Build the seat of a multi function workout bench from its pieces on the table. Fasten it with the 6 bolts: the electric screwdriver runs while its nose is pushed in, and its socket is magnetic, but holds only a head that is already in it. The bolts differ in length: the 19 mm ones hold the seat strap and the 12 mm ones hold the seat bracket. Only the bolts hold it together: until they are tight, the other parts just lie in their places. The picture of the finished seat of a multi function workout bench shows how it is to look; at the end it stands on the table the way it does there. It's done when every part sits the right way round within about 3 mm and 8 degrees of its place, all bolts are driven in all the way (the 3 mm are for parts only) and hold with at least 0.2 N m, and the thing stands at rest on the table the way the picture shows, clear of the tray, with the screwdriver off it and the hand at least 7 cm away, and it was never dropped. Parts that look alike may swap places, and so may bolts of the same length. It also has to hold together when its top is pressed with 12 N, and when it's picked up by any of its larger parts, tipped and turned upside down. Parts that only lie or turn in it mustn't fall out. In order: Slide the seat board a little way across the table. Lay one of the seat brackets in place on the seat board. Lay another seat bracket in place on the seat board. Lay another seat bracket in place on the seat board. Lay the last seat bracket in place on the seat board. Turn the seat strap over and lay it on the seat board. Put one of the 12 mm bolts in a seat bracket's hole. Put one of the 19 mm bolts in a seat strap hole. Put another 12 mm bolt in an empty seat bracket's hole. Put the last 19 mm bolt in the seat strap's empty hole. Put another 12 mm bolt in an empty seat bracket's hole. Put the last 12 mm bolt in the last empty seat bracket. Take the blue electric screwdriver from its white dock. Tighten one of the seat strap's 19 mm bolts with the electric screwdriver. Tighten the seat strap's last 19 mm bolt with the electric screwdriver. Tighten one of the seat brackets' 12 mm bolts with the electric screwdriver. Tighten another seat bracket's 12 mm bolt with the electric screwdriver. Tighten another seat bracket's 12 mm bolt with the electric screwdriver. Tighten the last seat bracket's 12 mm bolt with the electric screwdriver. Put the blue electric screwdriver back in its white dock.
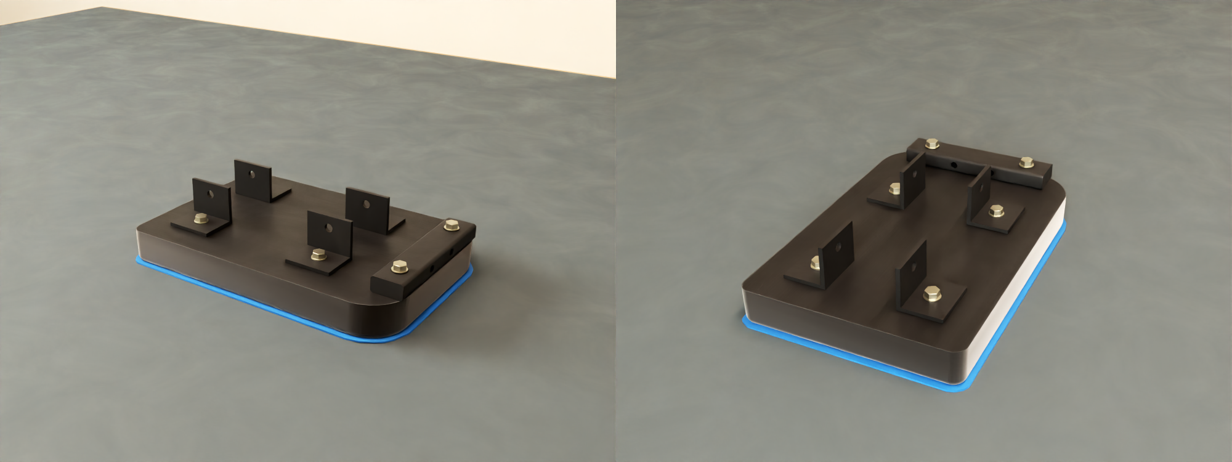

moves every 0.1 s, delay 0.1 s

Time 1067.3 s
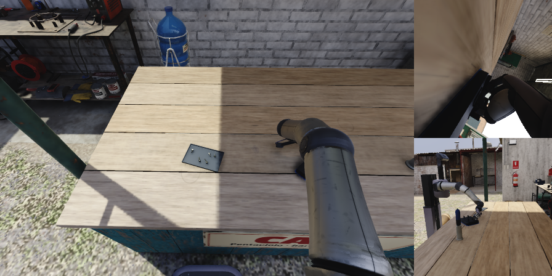C550 R615646344554553434577500563000t515534590i516545591m506537555r492535548e560575299 E500550

hold
R499500499
hold
hold
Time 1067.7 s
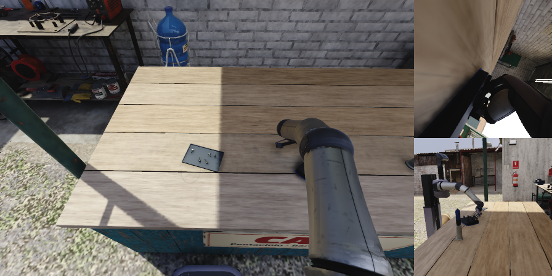C550 R614646344554553434577500563000t515534590i516545591m506537555r492535548e560575299 E500550

hold
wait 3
Rt502503499
hold
hold
